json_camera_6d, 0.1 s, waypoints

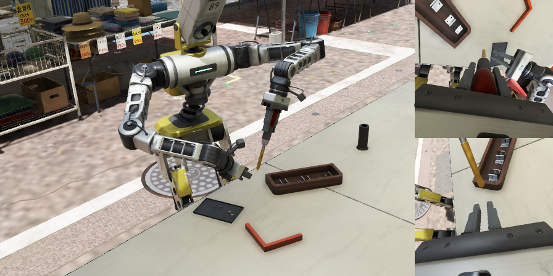R 133 125 1615, 60 33 73, 64 36 -68, 14. L 214 -33 1624, -24 96 11, -60 -6 -80, 34. Base. Camera 930, -6 -90 -43
{"right": {"position": [0.133, 0.125, 1.615], "rotation": [0.492, -0.871, -0.006, 0.635, 0.364, -0.682], "gripper": 0.014}, "left": {"position": [0.214, -0.033, 1.624], "rotation": [0.765, 0.259, -0.589, -0.597, -0.056, -0.800], "gripper": 0.034}, "base": [0.000, 0.000, 0.000]}

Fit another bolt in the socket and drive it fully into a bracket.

{"right": {"position": [0.117, 0.130, 1.609], "rotation": [0.750, -0.629, -0.205, 0.369, 0.654, -0.660], "gripper": 0.011}, "left": {"position": [0.255, -0.034, 1.621], "rotation": [0.766, 0.249, -0.592, -0.628, 0.093, -0.773], "gripper": 0.025}, "base": [0.000, 0.000, 0.000]}
